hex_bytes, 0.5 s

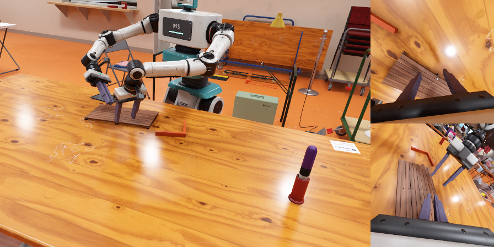R -328 493 1191, 52 58 -63, -47 -43 -77, 10. L -232 520 1081, -24 93 28, -76 0 -65, 71. Base. Camera 570, 3 44 90, 100 -7 0

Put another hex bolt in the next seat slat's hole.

6AD6B45D99B65F2389EBE800800800800800800726800800800
